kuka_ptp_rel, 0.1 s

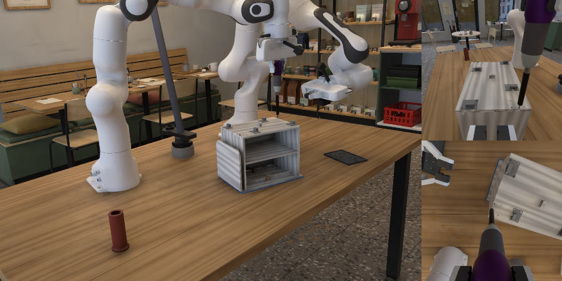R joints 44 9 11 99 -2 72 55, 418 136 1144, 0 0 -100, 1 -100 0, 36. L joints 26 16 -33 126 68 106 33, 505 210 1038, -34 -93 -16, -94 34 0, 10. Camera 1325 -1063 1343, -70 65 -30, 69 72 -6

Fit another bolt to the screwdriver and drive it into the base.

R: PTP_REL {A1 -0.02, A2 -0.12, A3 0.00, A4 -0.04, A5 0.02, A6 0.15, A7 -0.03}
R: GRIP(26.7)
L: GRIP(9.8)
